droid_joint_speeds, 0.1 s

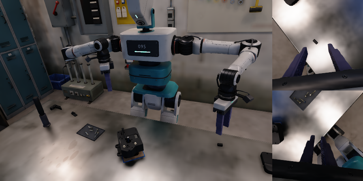R joints 88 41 -72 125 -81 104 -36, 340 -141 237, 0 1 -100, -85 -52 -1, 18. L joints 75 88 -81 109 -95 85 -93, 366 475 127, 1 5 -100, 92 -40 -1, 60. Torso joints 356. Base. Camera 1071 412 703, -78 -40 -48, -41 91 -9

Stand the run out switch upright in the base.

[-0.02, 0.01, -0.01, 0.03, -0.03, -0.02, 0.01, 0.86, -0.04, -0.15, 0.06, -0.04, -0.09, 0.08, 1.22, 0.53, 0.013, 0.000, 0.000, 0.00]
